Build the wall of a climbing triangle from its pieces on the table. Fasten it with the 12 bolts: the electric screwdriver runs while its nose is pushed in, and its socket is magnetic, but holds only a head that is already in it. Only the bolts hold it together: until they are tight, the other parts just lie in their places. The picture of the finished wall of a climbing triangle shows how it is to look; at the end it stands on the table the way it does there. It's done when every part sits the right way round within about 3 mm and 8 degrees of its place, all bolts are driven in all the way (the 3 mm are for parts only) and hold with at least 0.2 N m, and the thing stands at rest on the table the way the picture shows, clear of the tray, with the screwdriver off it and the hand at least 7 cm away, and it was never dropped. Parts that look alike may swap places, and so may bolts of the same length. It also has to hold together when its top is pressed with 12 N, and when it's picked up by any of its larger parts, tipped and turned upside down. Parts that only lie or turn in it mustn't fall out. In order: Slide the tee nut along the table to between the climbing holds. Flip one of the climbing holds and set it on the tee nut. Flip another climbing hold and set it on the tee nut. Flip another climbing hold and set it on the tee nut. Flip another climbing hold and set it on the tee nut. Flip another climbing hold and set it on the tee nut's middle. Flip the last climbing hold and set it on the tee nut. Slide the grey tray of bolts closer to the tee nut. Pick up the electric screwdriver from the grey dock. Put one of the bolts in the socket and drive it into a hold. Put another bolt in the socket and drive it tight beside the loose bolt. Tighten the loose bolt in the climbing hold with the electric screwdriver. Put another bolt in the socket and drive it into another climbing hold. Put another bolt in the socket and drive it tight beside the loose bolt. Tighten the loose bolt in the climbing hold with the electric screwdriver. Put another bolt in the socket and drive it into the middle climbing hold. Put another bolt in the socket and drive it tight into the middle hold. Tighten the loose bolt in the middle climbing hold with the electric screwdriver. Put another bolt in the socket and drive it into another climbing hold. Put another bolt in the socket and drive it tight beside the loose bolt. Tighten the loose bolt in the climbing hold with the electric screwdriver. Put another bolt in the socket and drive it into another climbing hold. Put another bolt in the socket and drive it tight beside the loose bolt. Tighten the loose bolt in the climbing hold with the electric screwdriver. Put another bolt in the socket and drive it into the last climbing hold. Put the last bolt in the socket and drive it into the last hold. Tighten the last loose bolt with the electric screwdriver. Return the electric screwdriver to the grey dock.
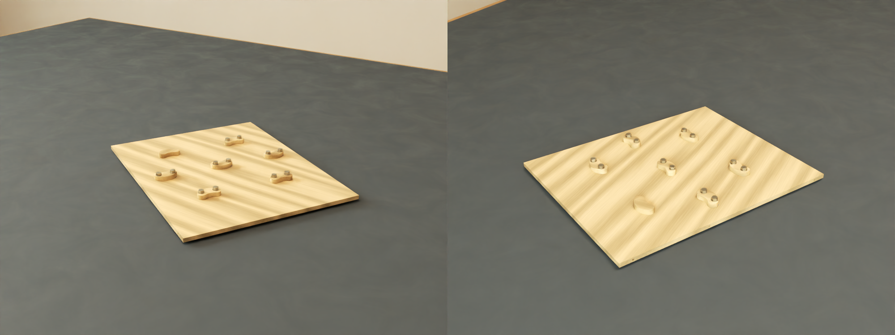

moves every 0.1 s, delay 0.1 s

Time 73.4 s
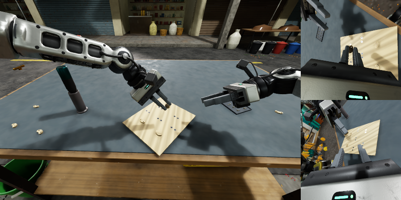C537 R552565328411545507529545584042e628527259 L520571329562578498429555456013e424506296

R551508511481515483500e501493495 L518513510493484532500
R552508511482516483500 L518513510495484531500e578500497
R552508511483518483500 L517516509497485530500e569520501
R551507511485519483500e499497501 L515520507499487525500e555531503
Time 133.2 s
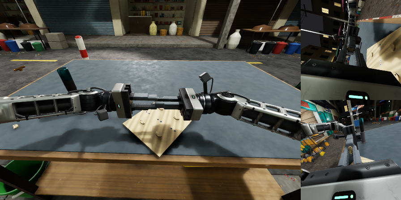C538 R504557323400500503503500600013e613552274 L506557323600500497500600501026e392541286

hold
L500500501
R502500499 L498500501
R505500499 L494499500
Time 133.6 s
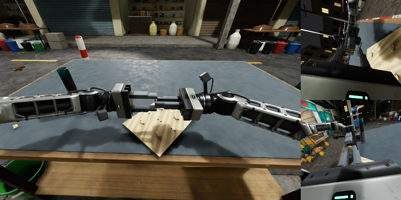C538 R504557323400500503503500600013e613552274 L506557323600500497500600501041e392541286

R509501499498500497500 L486499500
R513505499495500490500 L477499500
R514509499491501482500 L468500497
R512513499487502475500 L460500490
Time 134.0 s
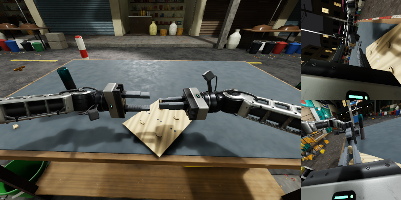C538 R508559322401510503503505600013e615548272 L498557323600500497500600501041e388540283

R509515499486504471500e498445507 L455500484
R508516499486505469500 L454500482
R508516499486507468500 L454501481e479496460
R508517500486509468500e475444511 L454502482
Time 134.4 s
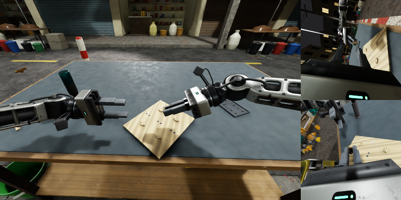C537 R510569323414551502514521597013e613530276 L477560317600500498500600501041e377539269

R509514500487511468500 L453499482
R510512500489512468500 L453499482
R510512500491513468500 L454501482
R511513500492514468500e455464511 L454502483
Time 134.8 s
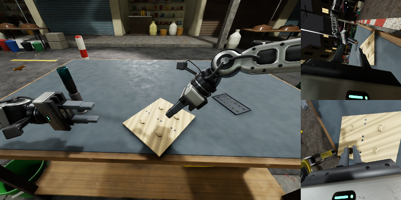C537 R520574321447585501541524588013e606506279 L463560307600500498500600501041e376539248

R511514500494514469500e457479514 L453502484500500501500
R510518499495514469500e457490517 L452502486501501503500
R508520499497512474500 L451503490503501507505
R504522499499508484500e473503514 L451505495505501511500
